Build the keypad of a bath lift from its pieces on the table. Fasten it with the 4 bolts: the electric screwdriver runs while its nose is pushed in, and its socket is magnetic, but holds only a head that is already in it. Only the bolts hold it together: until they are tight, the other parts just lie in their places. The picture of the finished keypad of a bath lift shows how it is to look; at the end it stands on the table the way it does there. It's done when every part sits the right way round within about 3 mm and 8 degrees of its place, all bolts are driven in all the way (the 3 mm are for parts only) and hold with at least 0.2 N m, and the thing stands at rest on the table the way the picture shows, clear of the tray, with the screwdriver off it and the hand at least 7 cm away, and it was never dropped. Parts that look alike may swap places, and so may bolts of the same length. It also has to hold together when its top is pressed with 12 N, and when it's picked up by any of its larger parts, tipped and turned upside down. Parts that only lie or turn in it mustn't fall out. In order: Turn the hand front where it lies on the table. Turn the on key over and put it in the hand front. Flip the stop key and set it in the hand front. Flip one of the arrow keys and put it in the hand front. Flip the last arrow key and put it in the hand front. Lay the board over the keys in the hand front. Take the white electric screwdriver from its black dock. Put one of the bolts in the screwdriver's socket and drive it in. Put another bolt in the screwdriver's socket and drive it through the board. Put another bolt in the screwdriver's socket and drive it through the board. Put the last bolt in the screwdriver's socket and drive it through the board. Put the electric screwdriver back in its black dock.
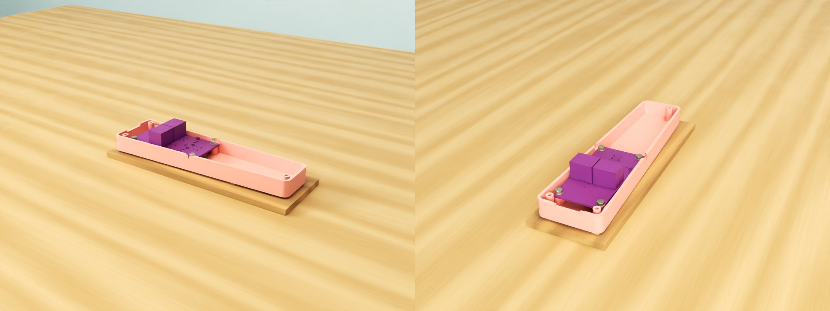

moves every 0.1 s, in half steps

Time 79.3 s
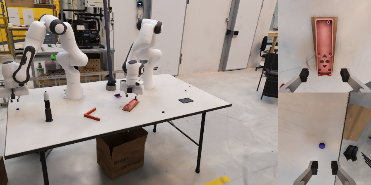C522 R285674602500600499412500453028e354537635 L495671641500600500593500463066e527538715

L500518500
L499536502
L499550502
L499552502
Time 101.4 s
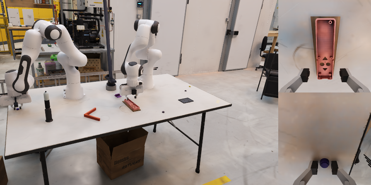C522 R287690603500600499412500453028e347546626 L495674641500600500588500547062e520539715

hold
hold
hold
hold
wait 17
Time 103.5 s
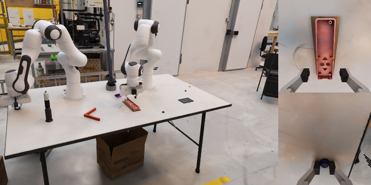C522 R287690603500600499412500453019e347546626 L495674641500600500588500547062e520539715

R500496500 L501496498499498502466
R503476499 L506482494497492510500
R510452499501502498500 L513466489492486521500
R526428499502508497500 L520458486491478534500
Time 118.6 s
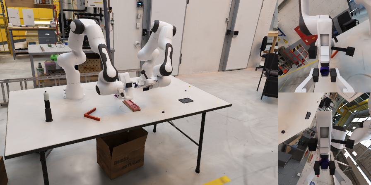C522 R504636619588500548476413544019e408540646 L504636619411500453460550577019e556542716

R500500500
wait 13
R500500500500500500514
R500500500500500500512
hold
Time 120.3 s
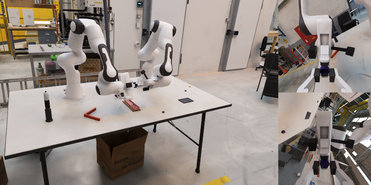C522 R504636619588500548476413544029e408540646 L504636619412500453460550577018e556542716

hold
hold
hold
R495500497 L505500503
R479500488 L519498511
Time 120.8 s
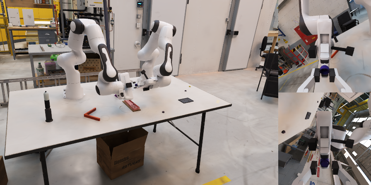C522 R504636619588500548476413544031e408540646 L504636619411500453460550577018e556542716

R464500479497500498503 L531500518498500496500
R450498471488500493500 L539508525492506486500
R442498468477500489500 L531518525485512475500
R437500465463500480495 L517522519476518465500
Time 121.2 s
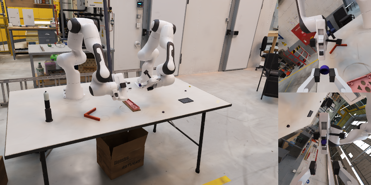C522 R492636613588500547472421554034e405539644 L512638624410508457470561574018e556540719

R439502466451500473500 L499526513472520458500
R440502467446500470500 L490526508469522454500
R444500469445498472500 L490526508470522452500
R445502472446498473500 L490528508472522453500
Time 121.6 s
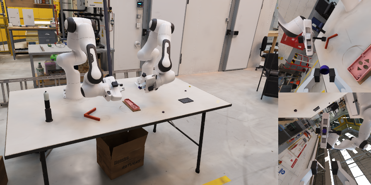C522 R480636606588501547458455579028e401538641 L510644627410529468505580560018e552539720

R445500472447500471500 L490530508471522455500
R442500468447500471500 L489528510471524455500
R443498467446498473500 L489528510471526455500
R445500468446498473500 L489528510472528458500
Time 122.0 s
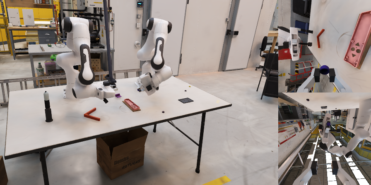C522 R470636601588501547453493588028e397538639 L508649628417549474536584541018e547537720

R446500470446500470500e494506487 L490528508473532459500
R443500471447500471500 L490528508475534460500
R443500471447500471500 L490528508477536461500
R445500472451500473500 L491528511478538462500
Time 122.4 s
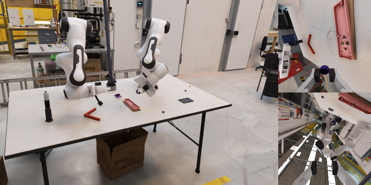C522 R458636594589500546457538582028e395539636 L506655630428567483566574512018e543536720

R450502475454498475500 L491526511482540464500
R458500477461498479500 L490526508484544465500
R468500483470500484500 L490528508484546468500
R478500490480500491500 L490528508486546469500
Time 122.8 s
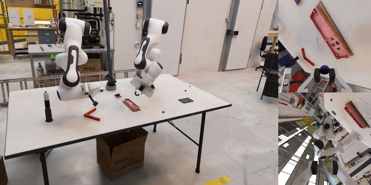C522 R448636590589500546465566566028e393540633 L505661632444582494581554479018e540537717

R488498493488500493500 L493526508487546467500
L493526508489546468500
R498500499498500499500 L494526510489548468500
L493528512490548469500
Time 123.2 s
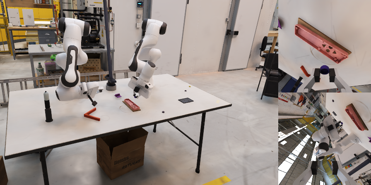C522 R447636589589500546467571562028e392540632 L503666634463593502578532447018e536538715

L492530509492548470500
L495536509496546472500
L496540507497542477500
L496538507499536481500
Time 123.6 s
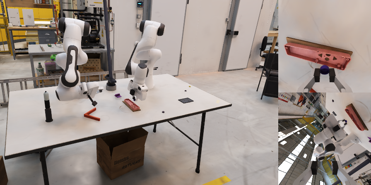C522 R447636589589500546467571562028e392540632 L502675636486599508558515420018e532541711

L497532505502528485500
L495522504502520489500
L498516503501512494500
hold
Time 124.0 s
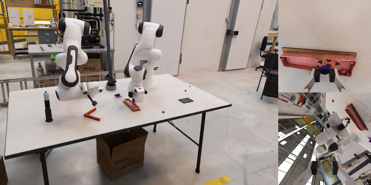C522 R447636589589500546467571562028e392540632 L501679637494599510548512413018e529544707

L500502500500502500500
hold
hold
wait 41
L501504498
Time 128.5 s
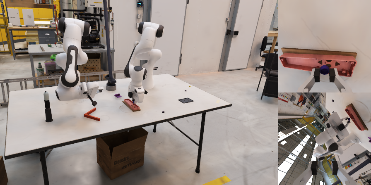C522 R447636589589500546467571562028e392540632 L501679637494599510547512413018e529544707

L503514495501500498500
L503522495
L501522494501502498500
L503518495
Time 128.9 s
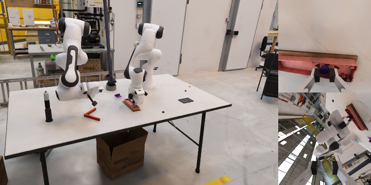C522 R447636589589500546467571562028e392540632 L502682636495599511547512413018e529546704

L504514498
L503510499
L500506500
L499506502
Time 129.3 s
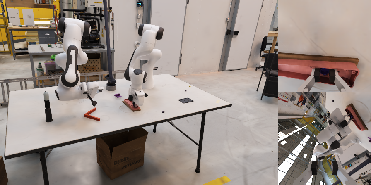C522 R447636589589500546467571562028e392540632 L502685635495599511547512412018e529548703

hold
L501502498
L502502497
L502502497498500499500
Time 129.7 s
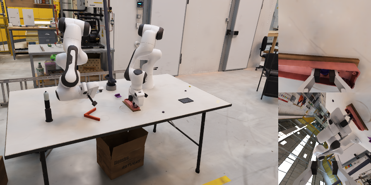C522 R447636589589500546467571562028e392540632 L502686635495599511547512412018e529548702

L502502497
L501504498493500496500
L501504498485500494500
L499502502485500494500
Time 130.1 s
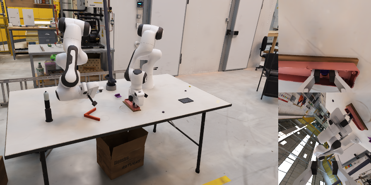C522 R447636589589500546467571562028e392540632 L503686634498600506547506412018e527548703

hold
hold
hold
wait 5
L500502500500500500514
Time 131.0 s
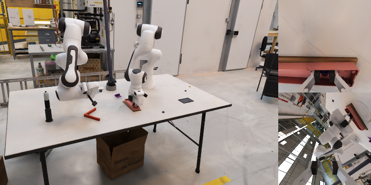C522 R447636589589500546467571562028e392540632 L503686635499600502547503412018e526548703

L500502500500500500506
hold
hold
hold
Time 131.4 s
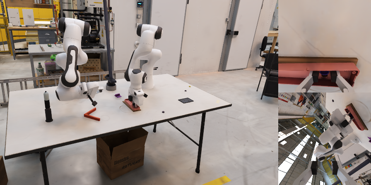C522 R447636589589500546467571562028e392540632 L503687635499600502547503412024e526548703

hold
L500498500
L498490499
L497478498
L492466498498500499500
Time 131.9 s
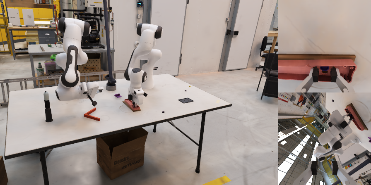C522 R447636589589500546467571562028e392540632 L502684634499600502547502412024e526547704

L490460497497500498500
L490464497
L493472496499500497500
L497484498
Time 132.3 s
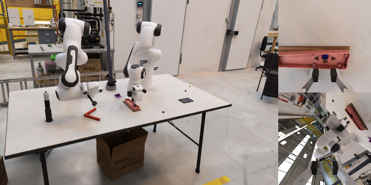C522 R447636589589500546467571562028e392540632 L501677634500600501547500412024e525543709

hold
L500500500500500500500
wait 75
L502496501500500500503
L508482502
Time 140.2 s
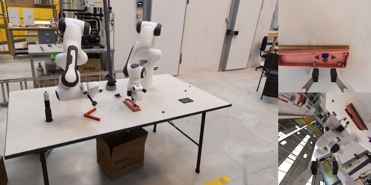C522 R447636589589500546467571562028e392540632 L500676634501600501547500412025e525542709

L523468509
L556474519
L586490532
L603500538
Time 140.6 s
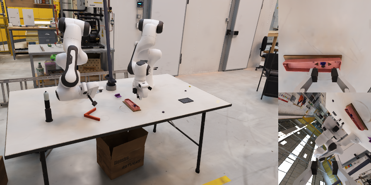C522 R447636589589500546467571562028e392540632 L514672639501600500547500412027e529538715

L603500538
L604500536
L604498536
L603498535
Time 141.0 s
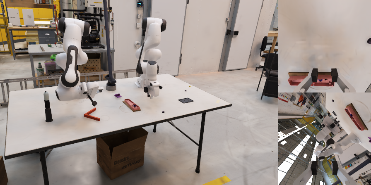C522 R447636589589500546467571562028e392540632 L535671646501600500547500412027e535535721

L601498534500500500500
L600500536
L601498534
L600498538
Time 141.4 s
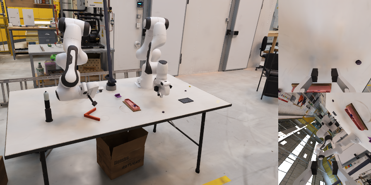C522 R447636589589500546467571562028e392540632 L556671654500600500547500411027e541533725

L602498544
L600498552
L597498557
L593498559
